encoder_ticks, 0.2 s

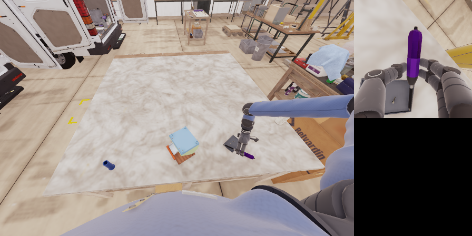R joints 78 60 -122 96 -72 3 -8, 468 -543 58, -45 -4 -89, -62 74 28, 23, tips 0 -24 176, 15 23 177, -15 22 178. Torso joints 905. Base. Head -4 51. Camera 133 -15 954, 62 -4 -78, -7 -100 -1
2937,2734,663,3145,1227,2086,1960,23,0,-24,176,15,23,177,-15,22,178,905,0,0,2048,2005,2632

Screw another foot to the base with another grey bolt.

2943,2741,658,3189,1230,2014,1997,9,0,6,163,15,-1,168,-15,-2,169,905,0,0,2048,2006,2632
